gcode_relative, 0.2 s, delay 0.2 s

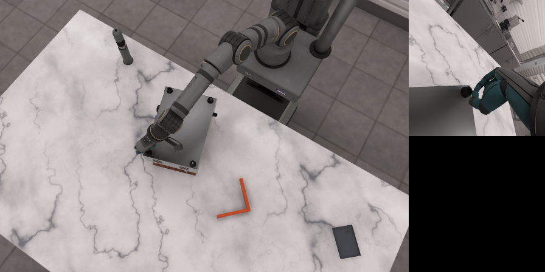R 679 -180 940, -8 -13 -99, 87 -50 0, 0, tips 15 34 90, 16 45 91, 5 37 54. Base. Camera 846 171 2072, -27 -17 -95, -54 84 0

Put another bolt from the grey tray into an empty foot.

G91 G1 X0.5 Y-0.1 Z-2.7 A0.0 B0.0 C0.0 S0.4
